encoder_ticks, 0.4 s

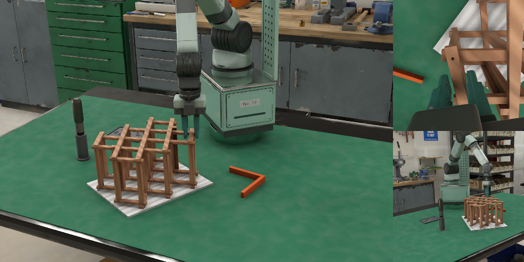R joints -33 37 23 115 -25 33 5, 268 309 175, 0 0 -100, 93 -36 0, 24. Camera 739 1894 896, -27 -88 -40, -95 31 -3
1668,2466,2310,3360,1760,2427,2105,24

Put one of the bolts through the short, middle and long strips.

1707,2427,2328,3342,1816,2509,2101,24
